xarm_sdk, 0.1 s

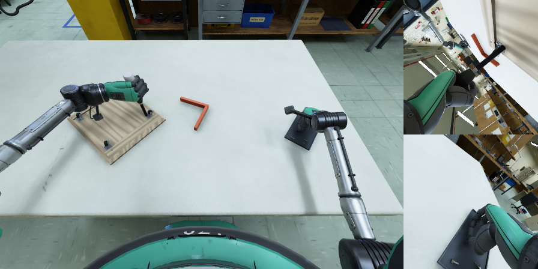R 515 -392 -3, 8 -3 -100, 89 -44 9, 0, tips 18 41 105, 19 54 106, 6 45 63, -10 43 56, -22 42 51. L 612 209 144, 91 -41 -9, 42 90 13, 0, tips 35 -64 102, 20 -38 67, 5 -36 68, -9 -33 63, -22 -31 61. Base. Head 0 52. Camera 109 0 562, 55 0 -84, 0 -100 0
right.set_servo_cartesian([515.3, -391.5, -2.6, 175.0, -0.3, 63.8])
right.set_gripper_position(0)
right.move_thumb(17.6, 40.8, 104.8)
right.move_index(19.0, 53.7, 106.4)
right.move_middle(6.4, 44.9, 62.8)
right.move_ring(-10.4, 42.7, 55.8)
right.move_little(-21.9, 41.7, 50.6)
left.set_servo_cartesian([612.1, 209.1, 144.3, 126.1, 81.1, 101.3])
left.set_gripper_position(0)
left.move_thumb(34.7, -63.9, 102.4)
left.move_index(19.9, -37.8, 67.2)
left.move_middle(5.4, -36.3, 67.5)
left.move_ring(-9.3, -32.6, 62.9)
left.move_little(-21.9, -31.2, 60.5)
base.move(0.0, 0.0, 0.0)
head.move(0.1, 52.0)

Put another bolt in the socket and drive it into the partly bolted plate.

right.set_servo_cartesian([514.9, -391.1, -2.5, 175.5, 0.0, 63.8])
right.set_gripper_position(4)
right.move_thumb(18.4, 43.8, 103.1)
right.move_index(20.1, 49.8, 105.0)
right.move_middle(6.4, 44.2, 63.4)
right.move_ring(-10.6, 42.3, 56.0)
right.move_little(-21.3, 41.5, 50.8)
left.set_servo_cartesian([612.3, 208.7, 153.2, 123.6, 81.4, 98.9])
left.move_thumb(34.5, -65.6, 102.3)
left.move_index(20.9, -45.8, 56.2)
left.move_middle(5.3, -44.4, 60.7)
left.move_ring(-10.6, -42.2, 55.8)
left.move_little(-21.1, -39.1, 48.6)
base.move(0.0, -0.2, 0.0)
head.move(0.2, 52.0)
